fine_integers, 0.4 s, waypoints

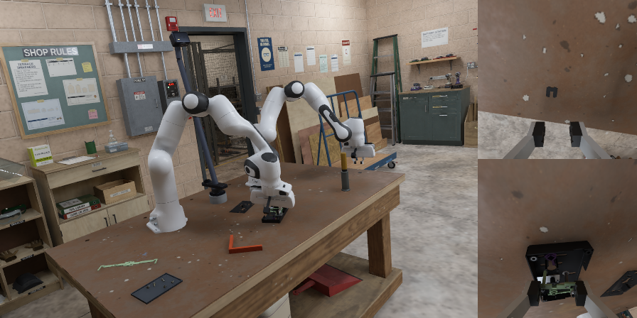R 477 -62 57, -22 18 -96, -90 -43 13, 38. L 450 799 66, -1 0 -100, -98 -22 1, 29. Camera 1510 -1163 643, -73 66 -21, 69 72 -13
47677,-6225,5706,-25893,16669,4442,3826,44952,79893,6602,24467,-19634,-77,2871

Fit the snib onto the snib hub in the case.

47674,-6229,5304,-25894,16668,4441,3137,44957,79845,6544,24457,-19642,-74,2871
